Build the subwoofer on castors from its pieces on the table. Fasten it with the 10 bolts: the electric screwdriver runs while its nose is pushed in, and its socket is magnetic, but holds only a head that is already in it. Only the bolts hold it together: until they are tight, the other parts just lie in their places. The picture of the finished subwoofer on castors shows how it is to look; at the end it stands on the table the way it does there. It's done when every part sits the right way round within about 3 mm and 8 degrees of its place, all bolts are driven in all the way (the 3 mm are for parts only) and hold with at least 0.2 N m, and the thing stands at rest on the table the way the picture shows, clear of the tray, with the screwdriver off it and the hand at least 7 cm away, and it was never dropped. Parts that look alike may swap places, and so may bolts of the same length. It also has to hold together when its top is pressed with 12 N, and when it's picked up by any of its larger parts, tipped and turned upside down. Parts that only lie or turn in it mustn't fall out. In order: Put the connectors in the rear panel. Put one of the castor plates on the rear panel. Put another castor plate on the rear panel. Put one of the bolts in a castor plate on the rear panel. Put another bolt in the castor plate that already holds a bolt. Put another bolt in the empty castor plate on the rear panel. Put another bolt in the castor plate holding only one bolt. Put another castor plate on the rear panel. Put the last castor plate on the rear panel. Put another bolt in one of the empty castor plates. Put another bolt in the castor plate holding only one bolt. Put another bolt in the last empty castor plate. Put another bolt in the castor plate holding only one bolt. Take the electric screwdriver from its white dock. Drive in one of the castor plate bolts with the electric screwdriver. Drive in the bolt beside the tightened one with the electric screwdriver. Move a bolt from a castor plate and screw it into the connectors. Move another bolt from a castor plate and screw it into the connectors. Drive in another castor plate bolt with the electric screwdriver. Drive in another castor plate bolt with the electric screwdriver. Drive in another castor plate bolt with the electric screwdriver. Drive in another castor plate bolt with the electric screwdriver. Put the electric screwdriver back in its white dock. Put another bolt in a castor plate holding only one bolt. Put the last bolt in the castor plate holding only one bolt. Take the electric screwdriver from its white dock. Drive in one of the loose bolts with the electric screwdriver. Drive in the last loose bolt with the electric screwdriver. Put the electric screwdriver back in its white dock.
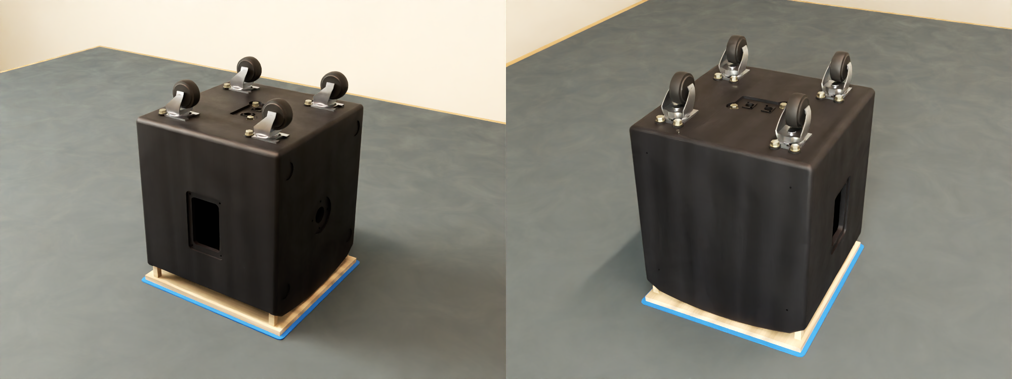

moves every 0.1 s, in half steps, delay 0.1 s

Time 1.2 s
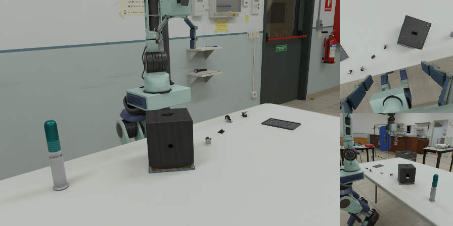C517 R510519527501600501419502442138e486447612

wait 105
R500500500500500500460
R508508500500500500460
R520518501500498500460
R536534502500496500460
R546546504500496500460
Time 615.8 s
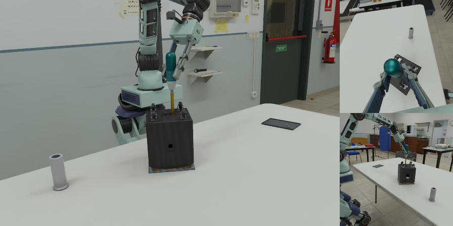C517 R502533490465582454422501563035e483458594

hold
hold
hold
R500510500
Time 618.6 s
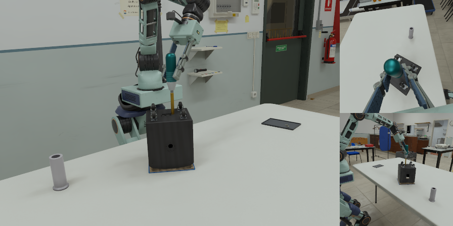C517 R502534490465582455422501563035e483458594

hold
hold
hold
hold
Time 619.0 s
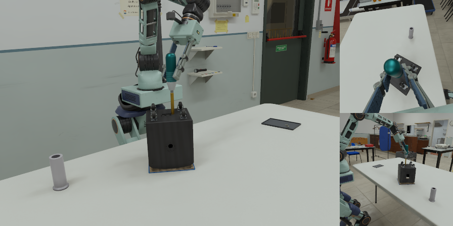C517 R502534490465582455422501563035e483458594

hold
hold
hold
hold
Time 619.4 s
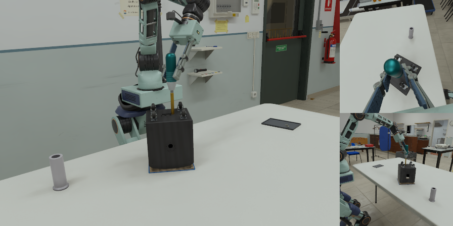C517 R502534490465582455422501563035e483458594

hold
hold
hold
hold
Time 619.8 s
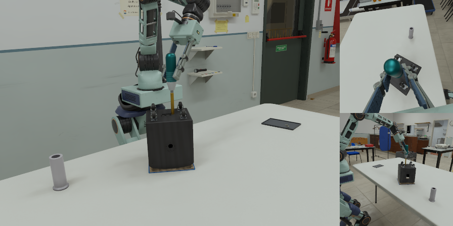C517 R502534490465582455422501563035e483458594

hold
hold
hold
hold
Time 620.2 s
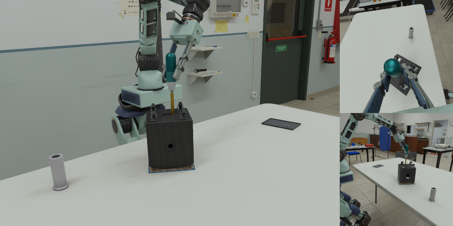C517 R502534490465582455422501563035e483458594

hold
hold
hold
hold
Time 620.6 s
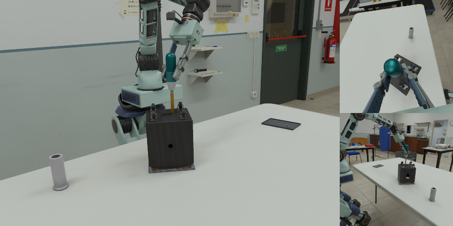C517 R502534490465582455422501563035e483458594

hold
hold
R500502498
R500484498
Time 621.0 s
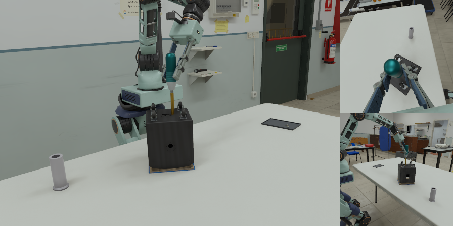C517 R502534490465582455422501563035e483458594

R492468504
R475454517
R458454532
R444464539
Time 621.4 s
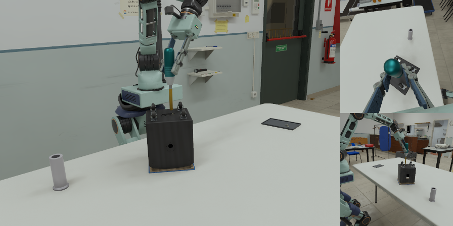C517 R500528491465582455422501563035e481457597

R440472539
R440478539
R450494533
R471520516
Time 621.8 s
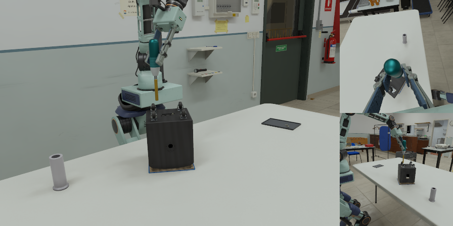C517 R486522500465582454422502563035e477451612

R488536503
R498536496
R502522498
hold
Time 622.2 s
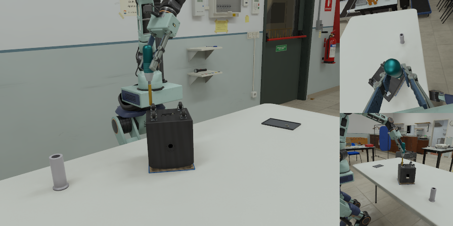C517 R483529501465582455422501563035e477451611

hold
hold
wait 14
R500500500
R500502502
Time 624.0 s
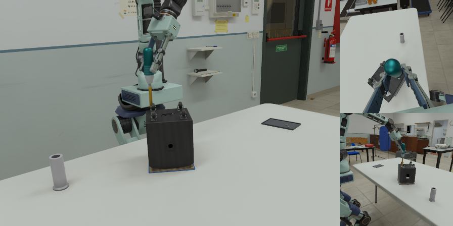C517 R483529501465582455422501563035e477451611

R498506504
R498506504
R498504504
R498502502
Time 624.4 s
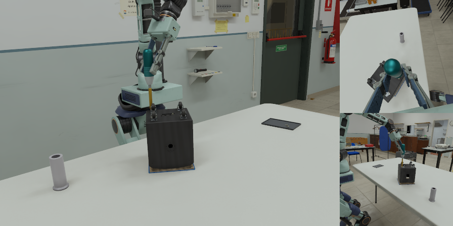C517 R483530501465582455422501563035e477451611

R498500500
R498500496
R498500494
R500500496
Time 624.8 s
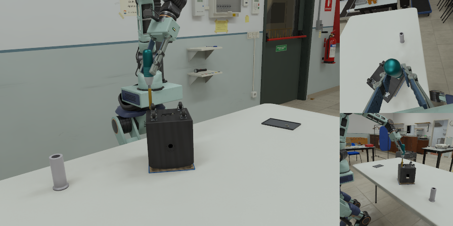C517 R483531501465582455422501563035e477451611

R502500500
R504500502
R506500502
hold
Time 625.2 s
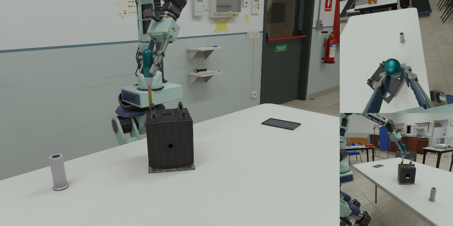C517 R483531500465582455422501563035e477451610

R504500502
hold
R502500504
R500500504
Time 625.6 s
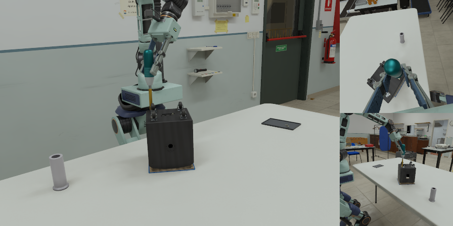C517 R483531501464582455422501563035e477451610

R498500504
R496500500
R496500498
R498502496
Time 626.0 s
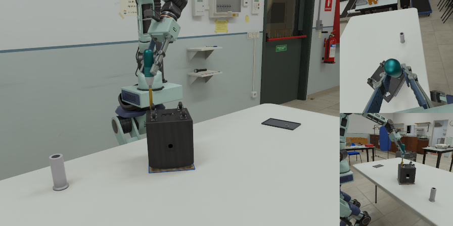C517 R483531501465582454422502563035e477451611

hold
R502502500
hold
R502502502
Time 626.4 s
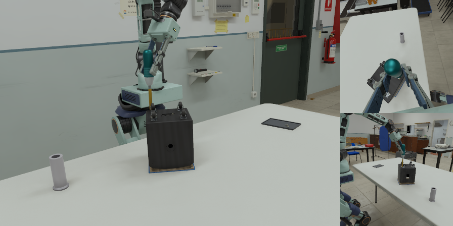C517 R483531501465582455422501563035e477451611

hold
R500504502
R500504500
hold
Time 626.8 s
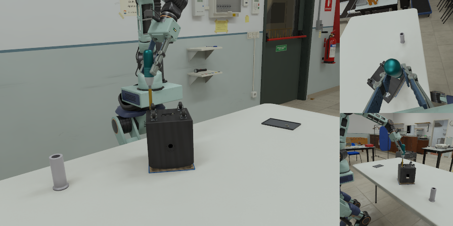C517 R483531501464581454422501563035e477451611

hold
hold
hold
hold
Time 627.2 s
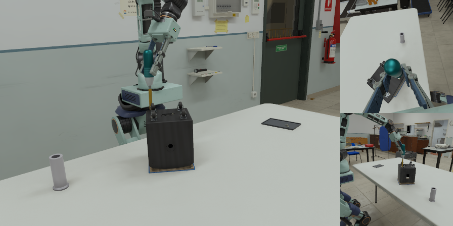C517 R483531501464581454422501563035e477451611

hold
hold
hold
R500502502
